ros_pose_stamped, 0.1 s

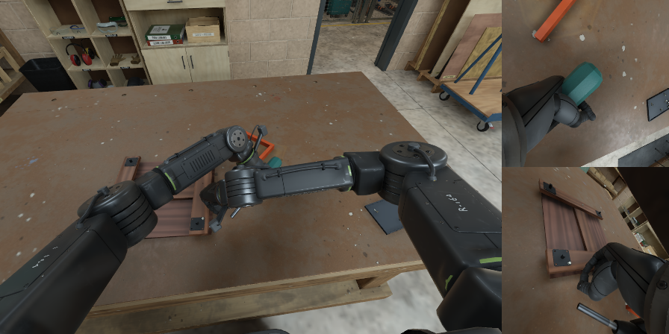R 445 47 65, -1 -1 -100, 73 68 -1, 0, tips 15 34 90, 16 45 91, 6 37 56, -8 35 50, -18 34 45. L 503 -144 69, -62 -71 -32, -45 0 89, 0, tips 13 -39 97, 19 -19 92, 5 -34 63, -8 -32 62, -19 -31 60. Base. Camera 133 -10 596, 65 -8 -76, -12 -99 0
right_pose: {position: {x: 0.4450, y: 0.0474, z: 0.0651}, orientation: {x: -0.399, y: -0.917, z: 0.005, w: 0.003}}
right_gripper: {position: 0.0000}
right_thumb: {thumb_x: 0.0152, thumb_y: 0.0344, thumb_z: 0.0897}
right_index: {index_x: 0.0158, index_y: 0.0450, index_z: 0.0909}
right_middle: {middle_x: 0.0057, middle_y: 0.0369, middle_z: 0.0560}
right_ring: {ring_x: -0.0082, ring_y: 0.0346, ring_z: 0.0503}
right_little: {little_x: -0.0177, little_y: 0.0338, little_z: 0.0450}
left_pose: {position: {x: 0.5032, y: -0.1442, z: 0.0694}, orientation: {x: 0.699, y: -0.412, z: -0.107, w: 0.574}}
left_gripper: {position: 0.0000}
left_thumb: {thumb_x: 0.0134, thumb_y: -0.0393, thumb_z: 0.0971}
left_index: {index_x: 0.0186, index_y: -0.0193, index_z: 0.0920}
left_middle: {middle_x: 0.0055, middle_y: -0.0341, middle_z: 0.0629}
left_ring: {ring_x: -0.0083, ring_y: -0.0324, ring_z: 0.0616}
left_little: {little_x: -0.0188, little_y: -0.0312, little_z: 0.0601}
base: {forward: 0.0000, left: 0.0000, turn_left: 0.000}

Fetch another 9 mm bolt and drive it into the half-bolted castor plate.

right_pose: {position: {x: 0.4360, y: 0.0365, z: 0.0543}, orientation: {x: -0.399, y: -0.917, z: 0.005, w: 0.003}}
right_thumb: {thumb_x: 0.0149, thumb_y: 0.0351, thumb_z: 0.0883}
right_index: {index_x: 0.0158, index_y: 0.0443, index_z: 0.0906}
right_middle: {middle_x: 0.0057, middle_y: 0.0370, middle_z: 0.0556}
right_ring: {ring_x: -0.0083, ring_y: 0.0346, ring_z: 0.0504}
right_little: {little_x: -0.0174, little_y: 0.0338, little_z: 0.0450}
left_pose: {position: {x: 0.5033, y: -0.1442, z: 0.0700}, orientation: {x: 0.702, y: -0.412, z: -0.108, w: 0.571}}
left_thumb: {thumb_x: 0.0195, thumb_y: -0.0536, thumb_z: 0.0909}
left_index: {index_x: 0.0223, index_y: -0.0022, index_z: 0.0740}
left_middle: {middle_x: 0.0058, middle_y: -0.0342, middle_z: 0.0590}
left_ring: {ring_x: -0.0087, ring_y: -0.0339, ring_z: 0.0550}
left_little: {little_x: -0.0180, little_y: -0.0332, little_z: 0.0502}
base: {forward: 0.0000, left: -0.0001, turn_left: 0.000}
